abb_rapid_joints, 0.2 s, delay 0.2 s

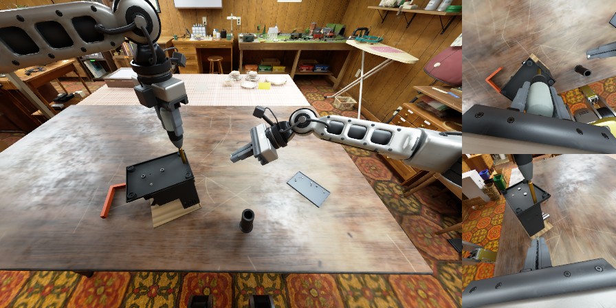R joints 73 43 -87 100 -64 43 -52, 440 -12 220, 0 80 -60, 100 0 0, 2. L joints 105 38 -93 99 -77 95 26, 443 149 329, 0 0 -100, -58 -82 0, 37. Torso joints 450. Base. Head 0 46. Camera 120 0 564, 70 0 -72, 0 -100 0
T_ROB_R: MoveAbsJ [73.4,42.9,-87.0,100.3,-64.1,42.8,-51.6], vmax, fine, tool0;
T_ROB_R: g_MoveTo 1.8;
T_ROB_L: MoveAbsJ [105.5,37.9,-92.7,98.6,-77.0,94.8,25.9], vmax, fine, tool0;
T_ROB_L: g_MoveTo 36.9;
Set_torso [449.8];
Set_base [0.0,0.0,0.0];
Set_head [0.0,45.9];

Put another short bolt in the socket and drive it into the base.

T_ROB_R: g_MoveTo 0.0;
T_ROB_L: MoveAbsJ [106.2,37.6,-92.3,98.0,-76.1,95.9,25.7], vmax, fine, tool0;
T_ROB_L: g_MoveTo 26.9;
Set_base [-0.1,0.0,0.0];
